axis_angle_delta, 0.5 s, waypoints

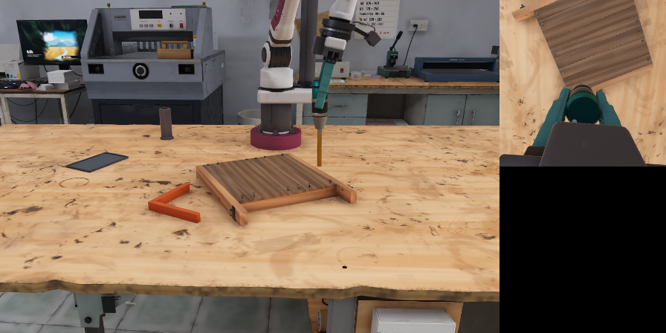R 420 85 219, -2 -20 -98, -100 3 1, 35. Camera 1349 -32 384, -94 -4 -33, -4 100 -1

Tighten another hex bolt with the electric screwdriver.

position: 2.9 2.0 -1.2; rotation: -0.83 -0.20 0.52 2.8; gripper: 2.5
